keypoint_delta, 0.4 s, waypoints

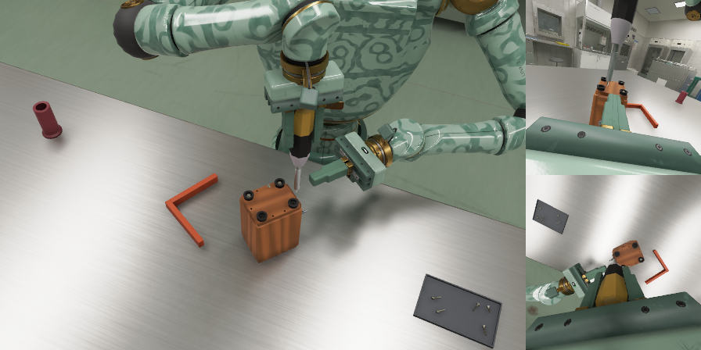R 65 617 582, 3 99 -13, -97 0 -25, 33. L 105 776 621, -89 2 -45, -45 0 89, 0. Base. Camera 933, 0 78 63, 100 0 0

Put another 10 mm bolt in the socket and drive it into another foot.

R455500459468500494532500510 L463472480504536500504536500 B500500500
